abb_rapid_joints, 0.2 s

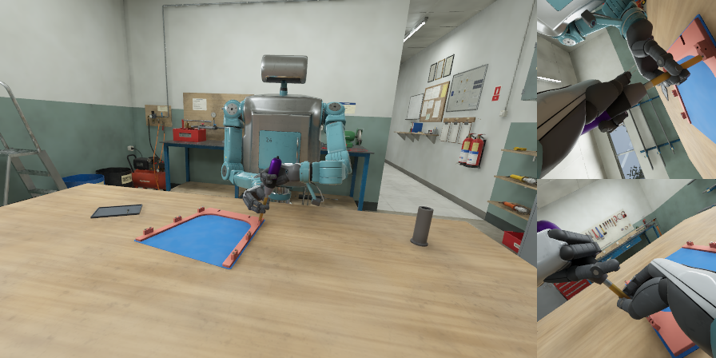R joints 18 2 -42 93 -63 -40 147, 568 15 76, 72 66 -23, 69 -72 9, 0, tips 15 42 122, 18 54 124, 3 53 124. L joints 55 6 -19 57 101 -80 -152, 610 -9 169, 54 -80 -25, 78 59 -20, 0, tips 65 -96 79, 21 -32 78, 6 -29 65. Torso joints 249. Base. Camera 1304 138 353, -96 -15 -24, -17 99 4
T_ROB_R: MoveAbsJ [18.2,1.9,-42.5,92.6,-62.5,-40.0,147.1], vmax, fine, tool0;
T_ROB_R: g_MoveTo 0.0;
T_ROB_R: Set_thumb [14.9,42.0,121.8];
T_ROB_R: Set_index [17.9,54.4,123.7];
T_ROB_R: Set_middle [3.4,52.7,124.4];
T_ROB_L: MoveAbsJ [55.4,5.7,-19.3,57.2,101.4,-80.1,-151.7], vmax, fine, tool0;
T_ROB_L: g_MoveTo 0.0;
T_ROB_L: Set_thumb [64.5,-95.7,79.3];
T_ROB_L: Set_index [21.0,-32.3,78.0];
T_ROB_L: Set_middle [5.6,-28.5,64.8];
Set_torso [248.9];
Set_base [0.0,0.0,0.0];

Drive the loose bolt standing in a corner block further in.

T_ROB_R: MoveAbsJ [19.1,6.8,-42.9,96.4,-52.7,-37.5,142.3], vmax, fine, tool0;
T_ROB_R: Set_thumb [18.8,65.2,109.5];
T_ROB_R: Set_index [19.4,37.5,115.2];
T_ROB_R: Set_middle [4.5,44.7,119.5];
T_ROB_L: MoveAbsJ [52.0,6.6,-18.8,63.4,99.2,-74.8,-147.2], vmax, fine, tool0;
T_ROB_L: Set_thumb [64.1,-95.4,80.0];
T_ROB_L: Set_index [21.8,-32.6,70.3];
T_ROB_L: Set_middle [4.7,-32.7,57.7];
